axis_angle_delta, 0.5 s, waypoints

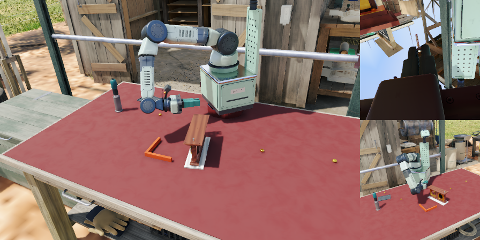R 227 179 182, -98 21 -4, -21 -98 -1, 6. Camera 602 1270 760, -22 -84 -50, -95 29 -7

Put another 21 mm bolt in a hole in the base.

position: 0.3 1.8 -0.2; rotation: -0.13 -0.83 -0.54 0.3; gripper: 0.0
